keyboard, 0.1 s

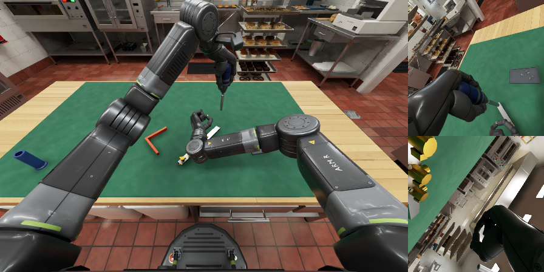R 22 426 489, 64 3 77, -77 0 64, 0, tips 18 41 106, 19 53 108, 7 44 66, -10 42 59, -21 41 53. L 73 260 477, 0 100 2, -71 1 -71, 24, tips 19 -26 124, 24 -67 125, 6 -64 125, -10 -43 56, -22 -42 50. Base. Head 0 46. Camera 588, 0 76 65, 100 0 0

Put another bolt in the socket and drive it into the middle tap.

L> a2 x15
